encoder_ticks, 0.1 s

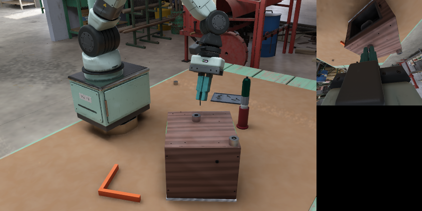R joints -4 29 17 115 -45 50 -50, 433 6 246, 10 -41 -91, 97 23 0, 6. Camera 890 -694 634, -61 66 -45, 75 66 -4
2006,2380,2239,3354,1532,2614,1475,6

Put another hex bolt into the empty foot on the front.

1999,2388,2213,3365,1479,2604,1486,0
